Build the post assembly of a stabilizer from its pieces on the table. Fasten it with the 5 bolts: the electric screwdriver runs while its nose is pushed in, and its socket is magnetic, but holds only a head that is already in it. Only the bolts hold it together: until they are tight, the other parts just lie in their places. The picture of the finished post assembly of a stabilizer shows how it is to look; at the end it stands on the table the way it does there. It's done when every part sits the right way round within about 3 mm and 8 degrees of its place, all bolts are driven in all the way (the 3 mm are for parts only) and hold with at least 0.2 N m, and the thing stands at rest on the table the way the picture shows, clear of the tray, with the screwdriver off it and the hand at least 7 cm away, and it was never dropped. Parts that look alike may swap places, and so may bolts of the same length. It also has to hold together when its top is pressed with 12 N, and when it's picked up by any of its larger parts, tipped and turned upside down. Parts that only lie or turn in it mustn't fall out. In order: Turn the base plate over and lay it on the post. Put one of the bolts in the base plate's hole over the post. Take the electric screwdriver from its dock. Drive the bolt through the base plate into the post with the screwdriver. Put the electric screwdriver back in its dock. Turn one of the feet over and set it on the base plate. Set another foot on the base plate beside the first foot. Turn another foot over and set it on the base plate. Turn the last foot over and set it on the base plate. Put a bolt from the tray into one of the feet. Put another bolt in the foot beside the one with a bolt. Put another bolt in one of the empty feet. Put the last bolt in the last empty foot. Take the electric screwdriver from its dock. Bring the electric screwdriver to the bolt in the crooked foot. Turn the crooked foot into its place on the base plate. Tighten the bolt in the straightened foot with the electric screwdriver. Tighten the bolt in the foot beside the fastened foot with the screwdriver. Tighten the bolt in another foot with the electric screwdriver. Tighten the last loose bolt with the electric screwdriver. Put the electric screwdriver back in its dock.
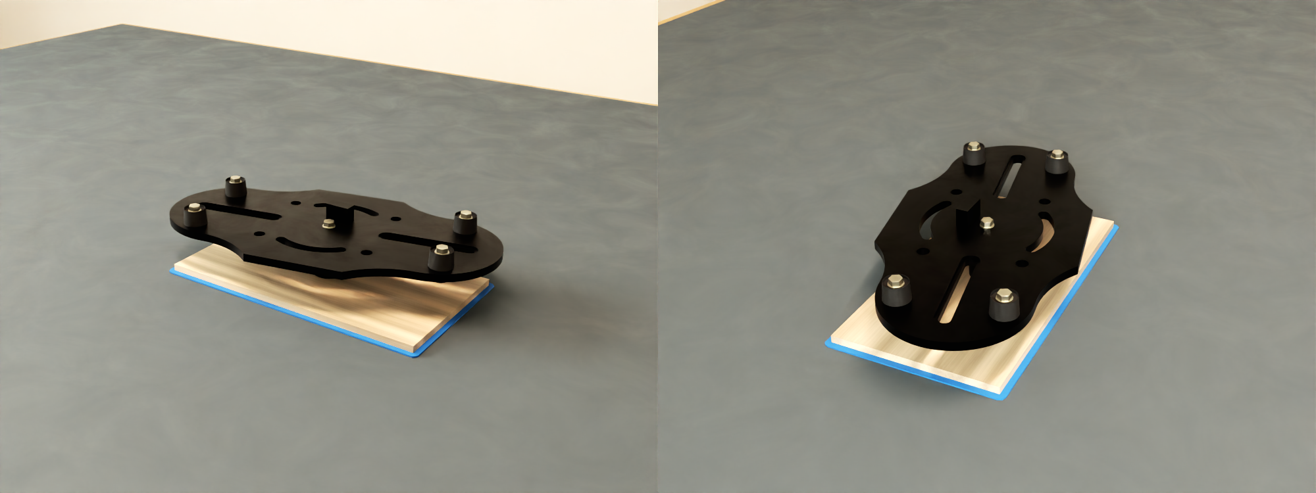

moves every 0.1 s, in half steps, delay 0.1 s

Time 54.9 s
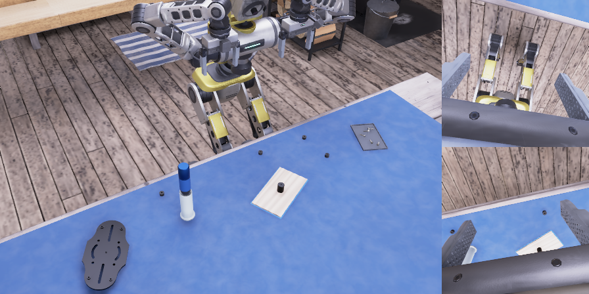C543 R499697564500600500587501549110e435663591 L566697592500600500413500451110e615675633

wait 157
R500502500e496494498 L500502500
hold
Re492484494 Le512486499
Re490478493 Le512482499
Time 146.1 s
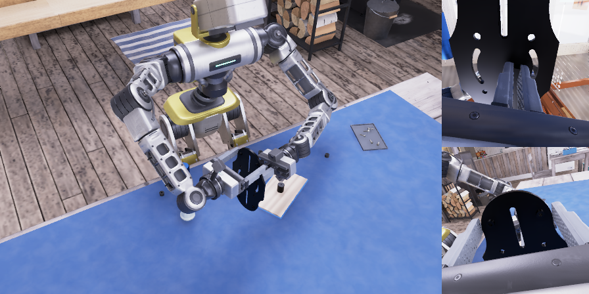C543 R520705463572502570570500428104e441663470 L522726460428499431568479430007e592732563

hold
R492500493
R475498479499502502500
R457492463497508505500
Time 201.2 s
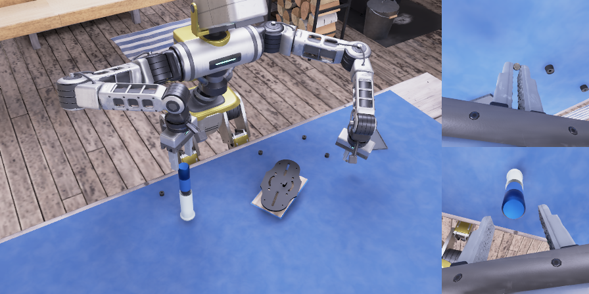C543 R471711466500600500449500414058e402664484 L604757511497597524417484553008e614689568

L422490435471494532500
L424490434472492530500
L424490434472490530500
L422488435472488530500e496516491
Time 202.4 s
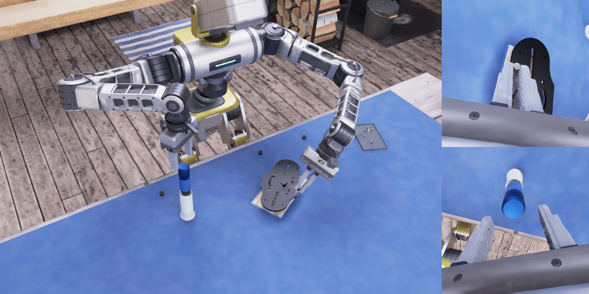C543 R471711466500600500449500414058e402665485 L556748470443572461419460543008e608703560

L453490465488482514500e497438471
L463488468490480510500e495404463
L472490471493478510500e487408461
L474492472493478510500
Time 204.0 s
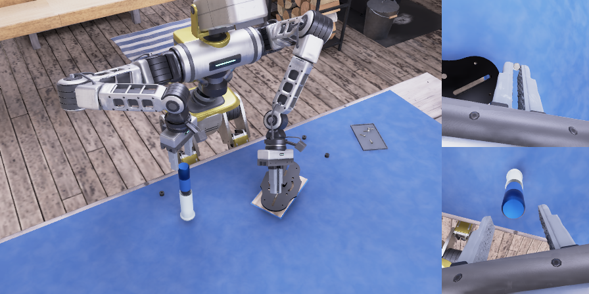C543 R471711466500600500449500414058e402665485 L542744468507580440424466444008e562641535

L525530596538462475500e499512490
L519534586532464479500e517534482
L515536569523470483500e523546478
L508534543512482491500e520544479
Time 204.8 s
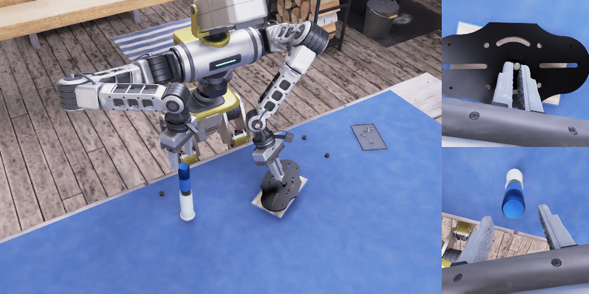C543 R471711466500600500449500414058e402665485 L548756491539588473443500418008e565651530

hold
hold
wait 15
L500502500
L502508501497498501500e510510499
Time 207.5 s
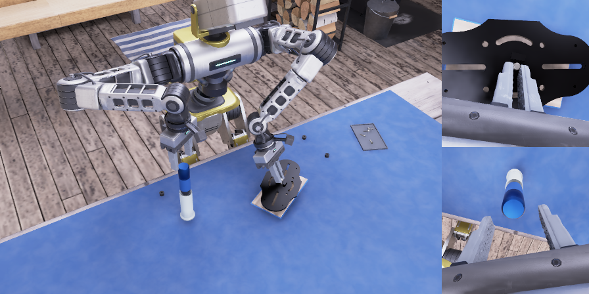C543 R471711466500600500449500414058e402665485 L548759491538588471444497417008e571658529

L500502500
hold
hold
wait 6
Le506506501
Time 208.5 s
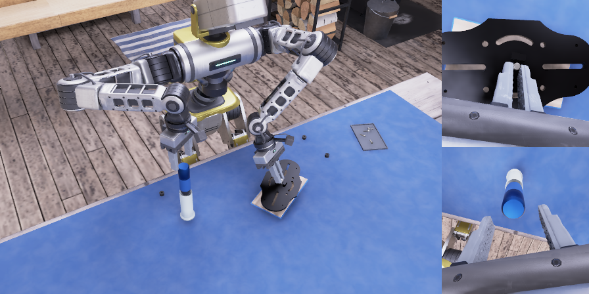C543 R471711466500600500449500414058e402665485 L548759491538588471444497418008e571658529

L500502500e512514500
Le513516500
L500502500e513516500
L500502500500500500514
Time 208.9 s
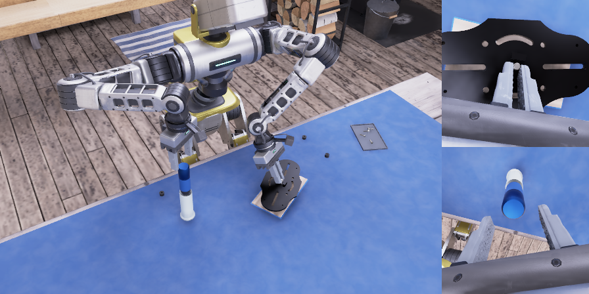C543 R471711466500600500449500414058e402665485 L548759491538588471444497418008e574661530

L500502500500500500507
hold
L500500500
hold
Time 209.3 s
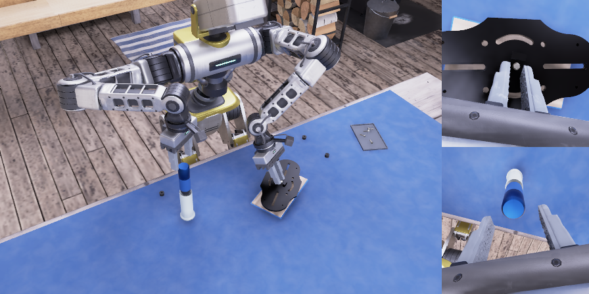C543 R471711466500600500449500414058e402665485 L548759491538588471443497418015e574661530

hold
hold
hold
hold
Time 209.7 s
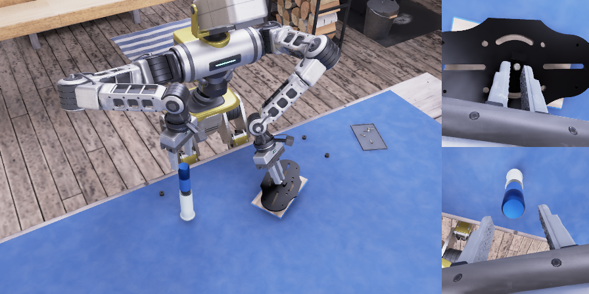C543 R471711466500600500449500414058e402665485 L548759491538588471443497418015e575661530

hold
hold
hold
hold
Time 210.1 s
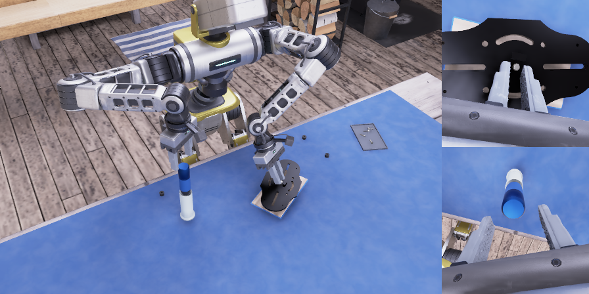C543 R471711466500600500449500414058e402665485 L548759491538588471444497418015e574661530

hold
hold
hold
hold
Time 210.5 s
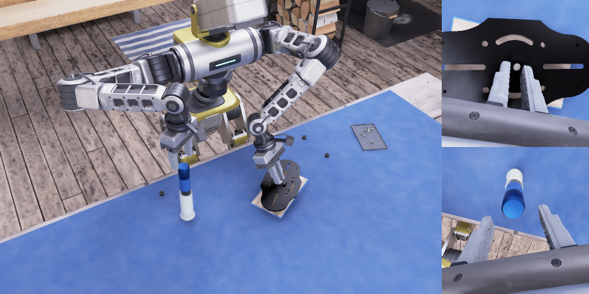C543 R471711466500600500449500414058e402665485 L548759491538588471444497418015e574661530

hold
hold
hold
hold
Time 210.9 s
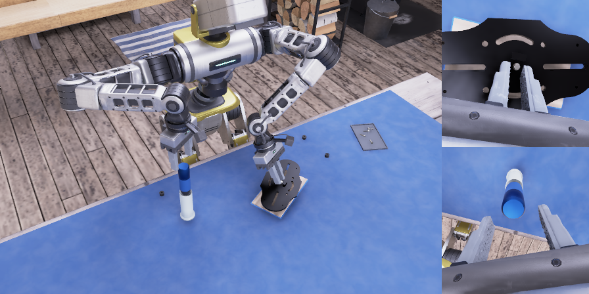C543 R471711466500600500449500414058e402665485 L548759491538588471444497418015e574661530

hold
hold
hold
hold
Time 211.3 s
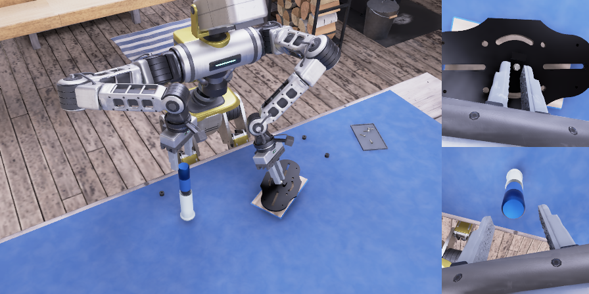C543 R471711466500600500449500414058e402665485 L548759491538588471443497418015e574661530

hold
hold
hold
hold
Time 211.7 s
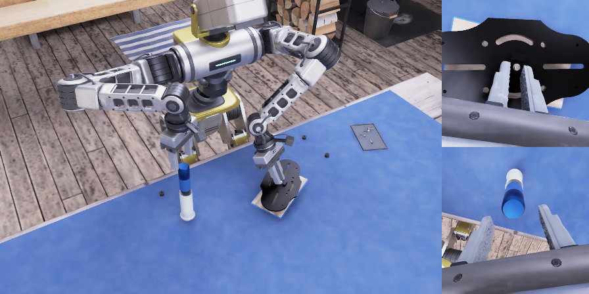C543 R471711466500600500449500414058e402665485 L548759491538588471443497418015e574661530

hold
hold
hold
hold
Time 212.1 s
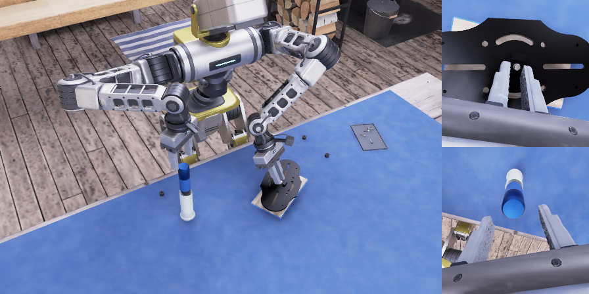C543 R471711466500600500449500414058e402665485 L548759491538588471443497418015e574661530

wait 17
R502514501500500500503
R506538501
R505560503500500500490e502508496
R504568502
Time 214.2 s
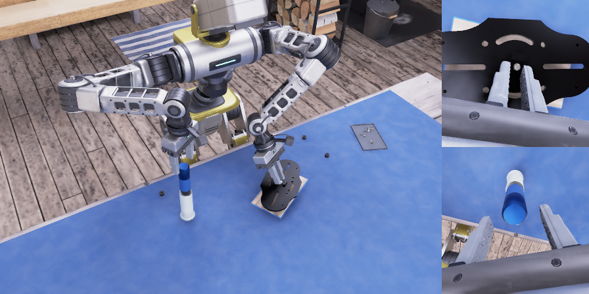C543 R472720467500600500449500414051e402666484 L548759491538588471443497418015e574661530

R502564501500500500495
R499560502
R498550499
R500536500
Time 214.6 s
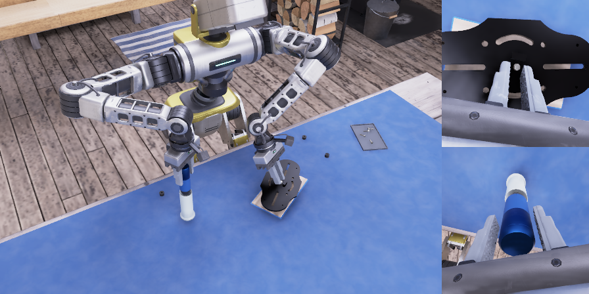C543 R472732467500600500449500414046e402670483 L548759491538588471443497418015e574661530

R502522501
R502510501
R500502500500500500503
hold
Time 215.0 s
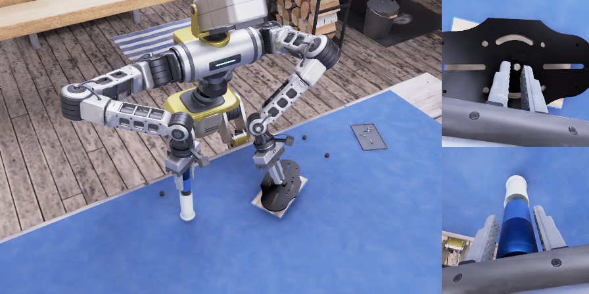C543 R472734467500600500449500414049e402671482 L548759491538588471443497418015e574661530

R500500500500500500460
R500500500500500500460
R500500500500500500460
R501500503500500500490
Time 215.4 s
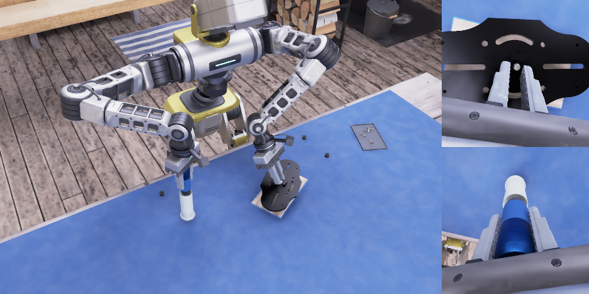C543 R472734466500600500449500414034e402671482 L548759491538588471443497418015e574661530

R501500503500500500490
R501500503501500498490
hold
hold
